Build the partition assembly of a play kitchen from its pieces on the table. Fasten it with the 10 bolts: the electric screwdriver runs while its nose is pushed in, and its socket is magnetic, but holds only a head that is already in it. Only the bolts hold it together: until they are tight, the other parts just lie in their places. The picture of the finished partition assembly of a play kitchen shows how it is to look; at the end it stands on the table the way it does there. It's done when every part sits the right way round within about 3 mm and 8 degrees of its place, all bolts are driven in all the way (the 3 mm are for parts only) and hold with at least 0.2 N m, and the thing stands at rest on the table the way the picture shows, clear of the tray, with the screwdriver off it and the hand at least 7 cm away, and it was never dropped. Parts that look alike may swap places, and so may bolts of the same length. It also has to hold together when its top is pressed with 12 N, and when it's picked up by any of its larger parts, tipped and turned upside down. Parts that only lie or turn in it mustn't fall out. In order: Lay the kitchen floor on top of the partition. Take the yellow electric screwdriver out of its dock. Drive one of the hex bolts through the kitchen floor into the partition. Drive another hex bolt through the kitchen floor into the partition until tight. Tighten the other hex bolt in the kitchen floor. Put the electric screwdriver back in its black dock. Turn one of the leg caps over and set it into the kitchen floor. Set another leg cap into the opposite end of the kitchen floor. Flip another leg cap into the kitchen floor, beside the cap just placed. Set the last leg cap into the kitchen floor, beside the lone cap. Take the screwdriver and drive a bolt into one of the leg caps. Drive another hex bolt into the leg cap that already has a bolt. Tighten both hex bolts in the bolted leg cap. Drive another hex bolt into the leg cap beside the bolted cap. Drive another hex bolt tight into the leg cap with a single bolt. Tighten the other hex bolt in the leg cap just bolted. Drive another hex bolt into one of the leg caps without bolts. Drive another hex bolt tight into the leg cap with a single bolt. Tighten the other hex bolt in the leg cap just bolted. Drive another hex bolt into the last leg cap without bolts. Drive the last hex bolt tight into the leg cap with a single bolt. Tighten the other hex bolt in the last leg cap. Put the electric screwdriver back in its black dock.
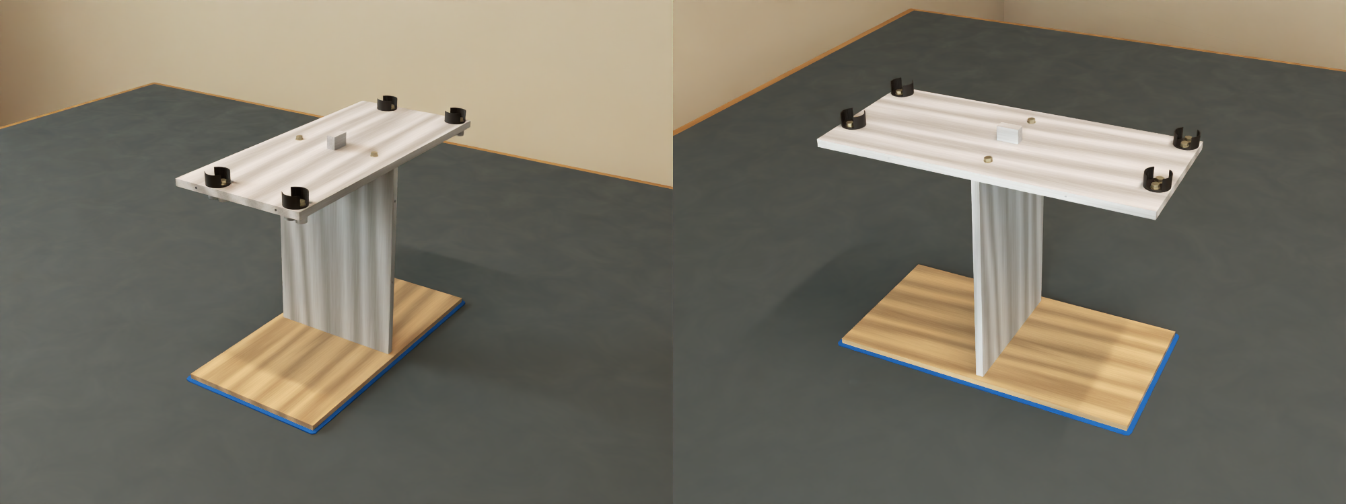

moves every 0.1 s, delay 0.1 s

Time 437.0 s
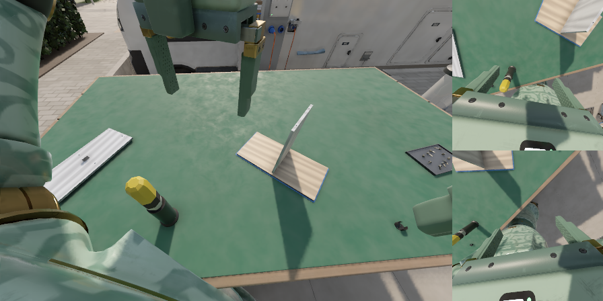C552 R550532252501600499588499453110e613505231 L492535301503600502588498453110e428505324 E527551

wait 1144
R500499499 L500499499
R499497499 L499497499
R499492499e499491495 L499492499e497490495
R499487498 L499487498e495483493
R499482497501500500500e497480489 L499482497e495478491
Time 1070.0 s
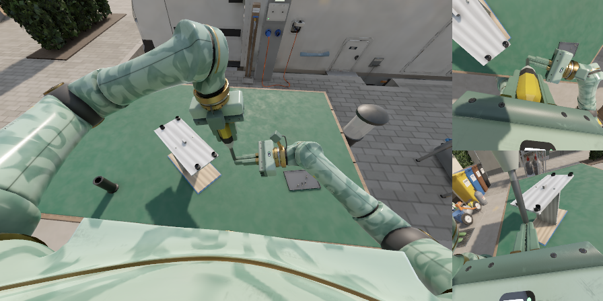C557 R507616316406534509510501599002e600601252 L500586315523597502597477491033e420556314 E505557

hold
L500502500
hold
L501501499
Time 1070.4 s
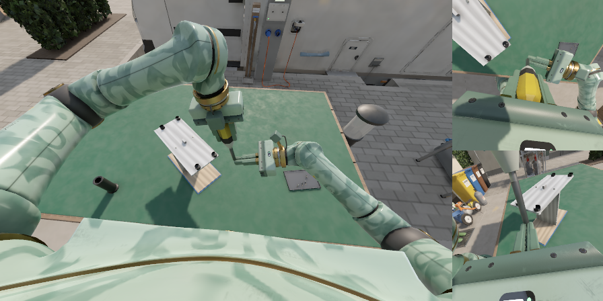C557 R507616316406534509510501599002e600601252 L500586316523597502597477491033e420556314 E505557

L501498499
L500497499
L500498499
hold
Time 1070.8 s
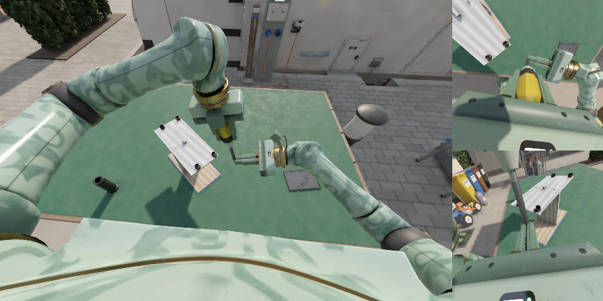C557 R507616316406534509510501599001e600601252 L500585316523597502597478491033e420555314 E505557

hold
hold
hold
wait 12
R499499500500500500514
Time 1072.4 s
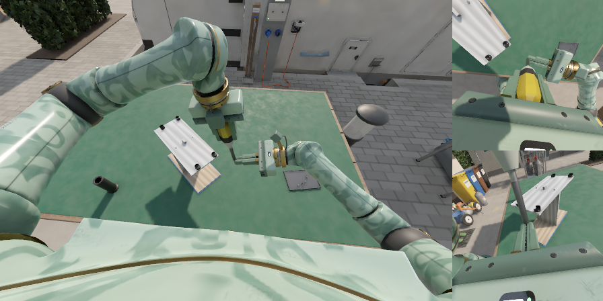C557 R507616316406533509510501599001e600601252 L500585316523597502597478491033e420555314 E505557

R499499500500500500508 L501499500
Le502504499
L500499500
hold
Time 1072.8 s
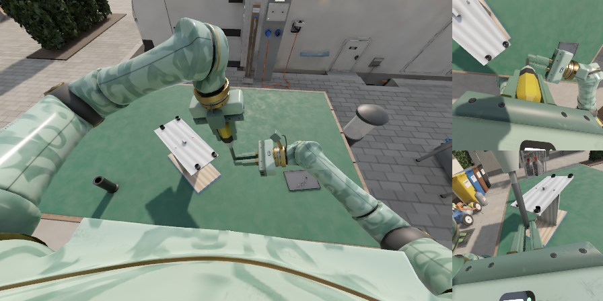C557 R507616316406533509510501599010e600601252 L500585316523597502597478491033e421556314 E505557

R500500499 L500498500
hold
hold
hold
L499497499
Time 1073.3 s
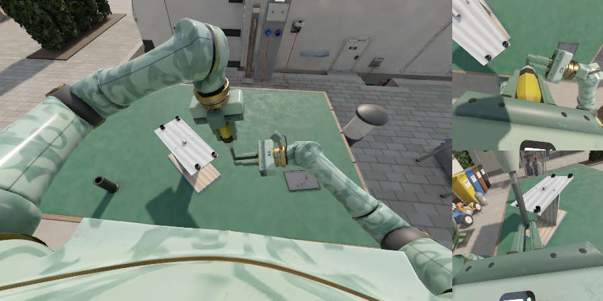C557 R507616316406533509510501599010e600601252 L500585316523597501597477491033e421557314 E505557

R501500499 L498496500
R505498499 L497492501
R510496499 L494489502500500501500
R518498499503499498500 L486487507
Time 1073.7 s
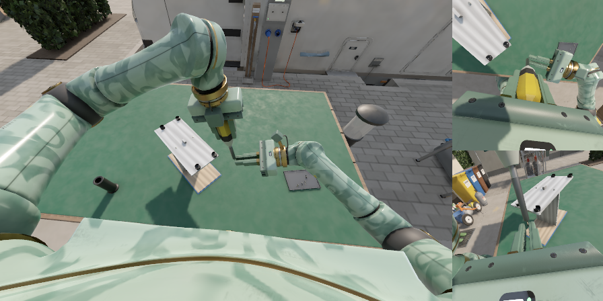C557 R509615316406534509510501599008e601600251 L499583316523597502597478491033e420554314 E505557

R524501499506497495500 L477489514500500502500
R530508499509495490500 L467494522500500503500e477496493
R533513501512493486500 L460498528501500504500
R536518502516491483500 L456501530501500504500
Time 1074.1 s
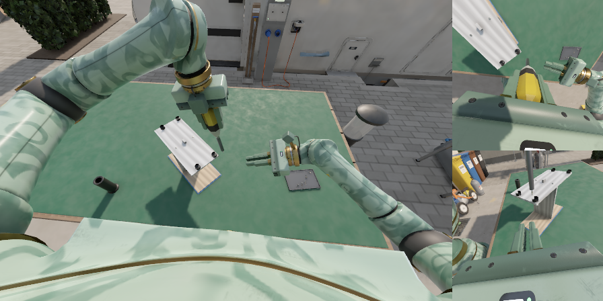C557 R519618316410542508505490599008e606597250 L489580323520598502598481490032e414552313 E505557

R538521503517489482500 L455501530500500504500
R540524504517487481500 L456501531500500504500e478500490
R540524504516486480500 L457501532501500504500
R541524503516485480500 L458502532501500505500
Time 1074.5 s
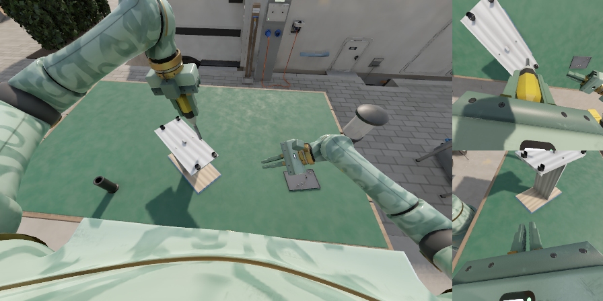C557 R537627317424565507479466592008e614591250 L468581338514599502599487490033e401552307 E505557

R541524502515484481500 L458501533501500505500
R542524502513483481500 L458500532501500504500e493501495
R542522503512482481500 L457500531501500504500
R542521504511481480500 L458501529501500504500
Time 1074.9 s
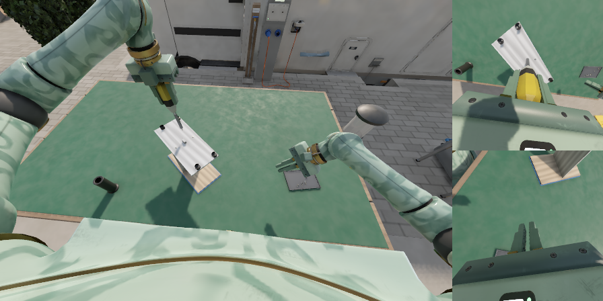C557 R554638319443582505448459574008e617587251 L450582352508600503599493490033e397552305 E505557

R541521503510481480500e501498503 L460503526501499504500
R540520503508480481500 L466504521501499504500
R540519503507479481500 L474505516500500503500
R540519504506478481500 L485503511
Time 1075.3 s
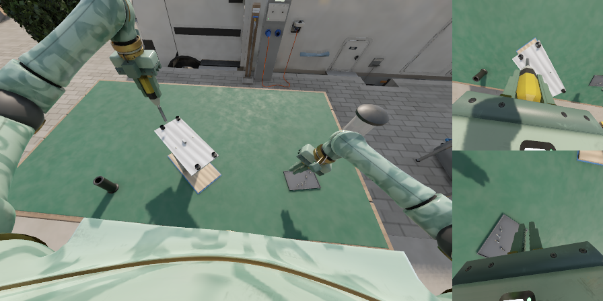C557 R569645320463593503422467553008e617586252 L436584360503600503600497491033e396552304 E505557

R540520503504478482500 L493502506501500501500
R539520503503479483500 L498500501501500501500
R536521503502481484500 L500499499
R528519503501485487500
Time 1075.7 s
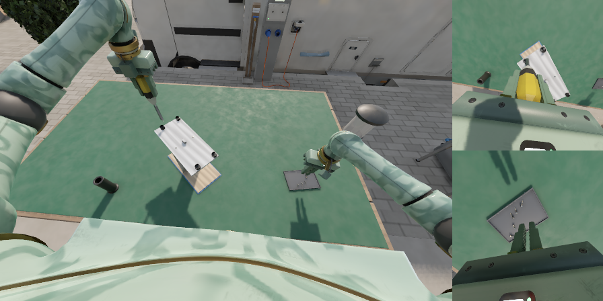C557 R587655321490599500403490521008e616586255 L433585362502600503600499490033e396552304 E505557

R520516503501489490500
R511511502501494495500
R505506500
R502502499500500499500
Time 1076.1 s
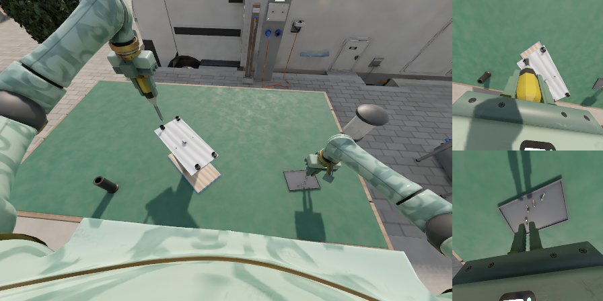C557 R593660322498600500401498510008e615587256 L433585362502600503600499490033e397552304 E505557

hold
R500500500
hold
hold
hold
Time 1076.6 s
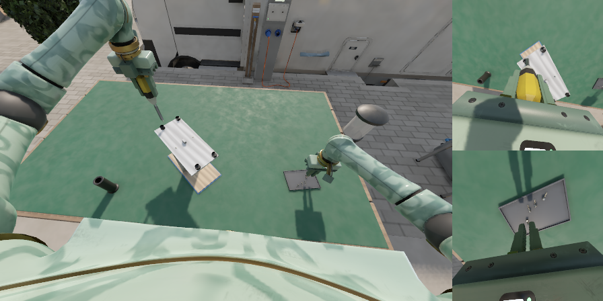C557 R593661322499600500401499510008e614587256 L433585362502600503600499490033e397552304 E505557

hold
hold
hold
hold
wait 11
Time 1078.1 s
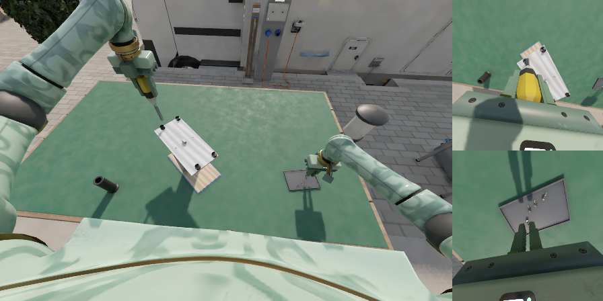C557 R593661322499600500401499510008e614587256 L433585362502600503600499490033e397552304 E505557

hold
hold
hold
hold
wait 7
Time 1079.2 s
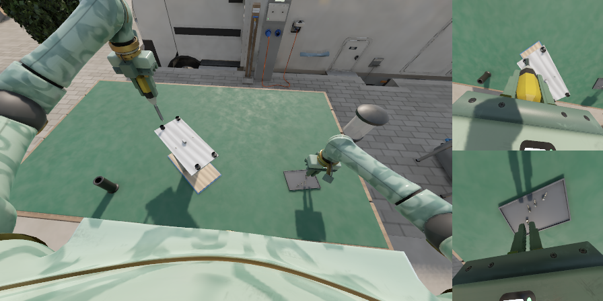C557 R593661322499600500401499510008e614587256 L433585362502600503600499490033e397552304 E505557

hold
hold
hold
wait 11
R500501501 L500500498
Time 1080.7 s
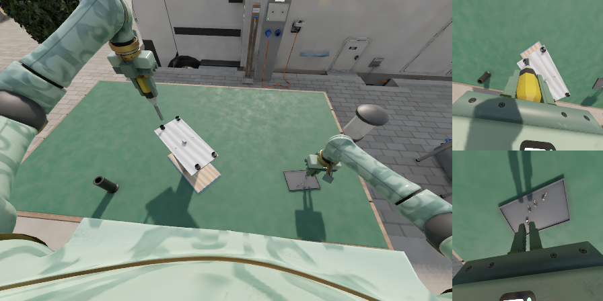C557 R593661322499600500401499510008e614587256 L433585362502600503600499490033e397552304 E505557

R500504502 L499503496
R500510505 L499506493e497508496
R501514507500501500500 L500508491
R501515506 L500507493
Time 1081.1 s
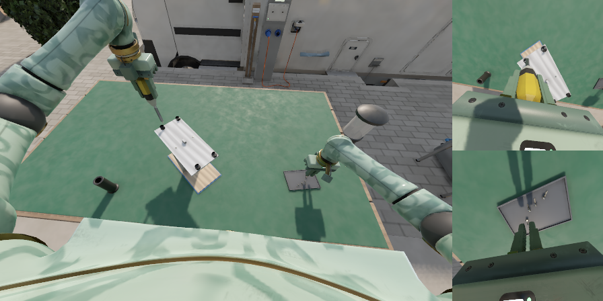C557 R594663323499600500401499510008e613588257 L433587361502600503600499490033e396554303 E505557

R501513504501501500500 L500504496
R501510502 L500502498
R501507500 L500501499
R501504500
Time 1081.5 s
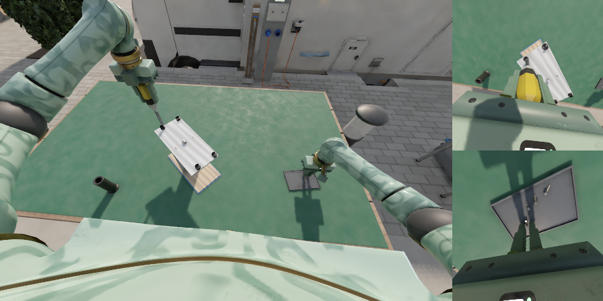C557 R594668326499600501401499512008e610590259 L433589359502600503600499490033e395556302 E505557

R501502500 L500499499
R500501499 L500499498
L499499498
hold
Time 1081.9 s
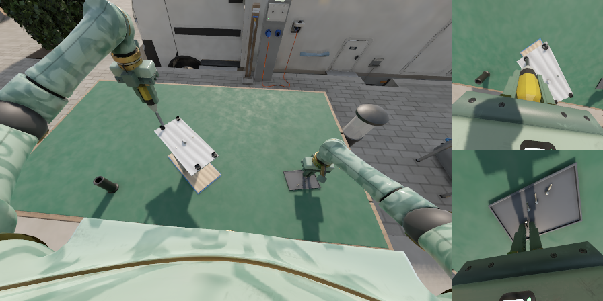C557 R594670326499600501401499512008e609591259 L433590359502600503600499490033e394557301 E505557

L499499500
hold
L500499500
hold
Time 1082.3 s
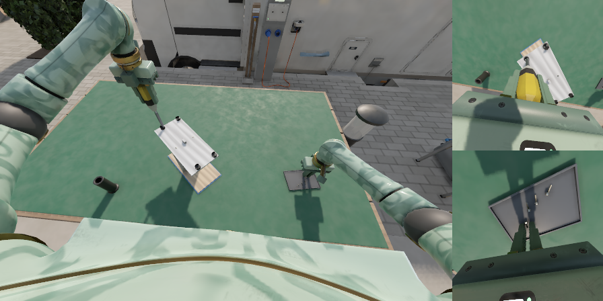C557 R594670326499600501401499512008e609591259 L433590359502600503600498490033e394557301 E505557

hold
hold
L500500499
hold
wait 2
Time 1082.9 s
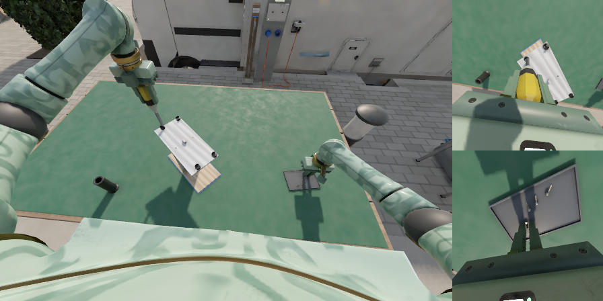C557 R594670326499600501401499512008e609591259 L433590359502600503600499490033e394557301 E505557

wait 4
R500500500 L501499500
R500500500500500500503 L501497500
R500500500500500500503 L501496500
R500500500500500500489
L499498499
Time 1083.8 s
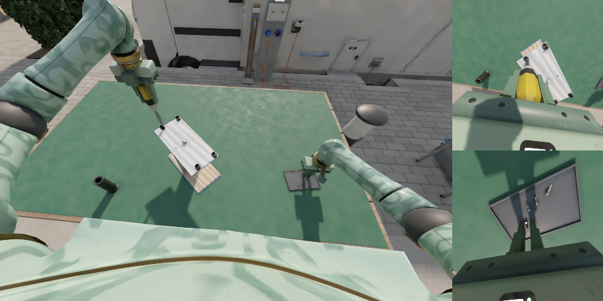C557 R594670326499600501401499512009e609591259 L433589359502600503600498490033e395556302 E505557

L499499499
hold
L500499500
hold
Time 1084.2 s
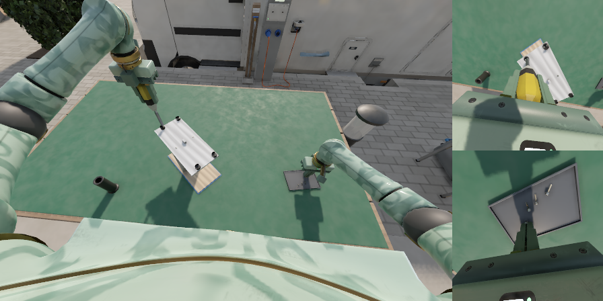C557 R594670326499600501401499512001e609591259 L433590359502600503600499490033e394556302 E505557

L501499500
hold
L501499499
L500499498
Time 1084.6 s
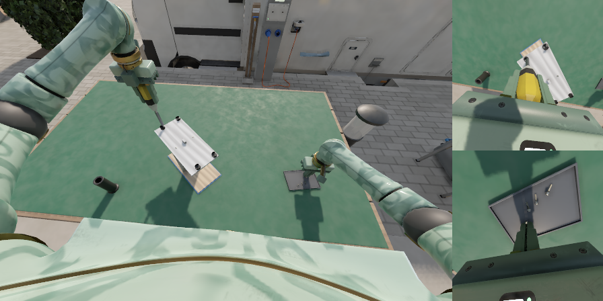C557 R594670326499600501401499512002e609591259 L433590359502600503600499490033e395556302 E505557

hold
L500499499
hold
L501499500
L500500500
hold
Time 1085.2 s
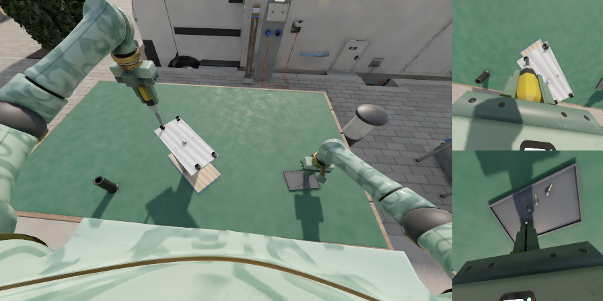C557 R594670326499600501401499512002e609591259 L433590359502600503600499490033e394557302 E505557

hold
hold
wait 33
R500498499 L501498500
R500496499
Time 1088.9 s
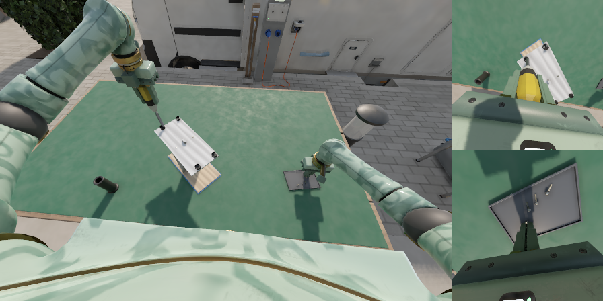C557 R594670326499600501401499512002e609591259 L433590359502600503600499490033e395557302 E505557

R499491499500502501500 L501500500
R496484499500504502500 L500501500
R489478499500508503500
R481474499499514505500 L499500500
